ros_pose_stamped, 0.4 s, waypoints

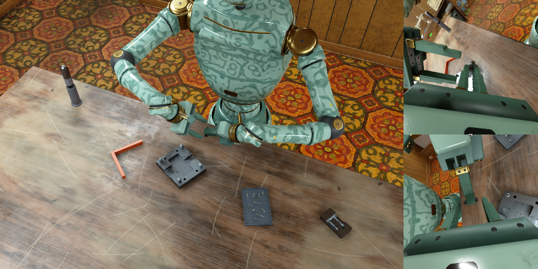R 456 0 166, -40 51 -76, 91 10 -41, 51. L 441 22 138, -13 -85 -51, -40 51 -76, 10. Base. Camera 1304 407 1279, -57 -27 -77, -41 91 -2
right_pose: {position: {x: 0.4557, y: 0.0004, z: 0.1659}, orientation: {x: -0.668, y: -0.658, z: -0.040, w: 0.345}}
right_gripper: {position: 0.0506}
left_pose: {position: {x: 0.4407, y: 0.0222, z: 0.1382}, orientation: {x: 0.150, y: -0.856, z: 0.470, w: 0.155}}
left_gripper: {position: 0.0098}
base: {forward: 0.0000, left: 0.0000, turn_left: 0.000}

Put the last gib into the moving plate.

right_pose: {position: {x: 0.4451, y: 0.0126, z: 0.1474}, orientation: {x: -0.667, y: -0.660, z: -0.040, w: 0.345}}
left_pose: {position: {x: 0.4406, y: 0.0222, z: 0.1382}, orientation: {x: 0.150, y: -0.855, z: 0.471, w: 0.156}}
left_gripper: {position: 0.0000}
base: {forward: -0.0001, left: -0.0002, turn_left: 0.000}
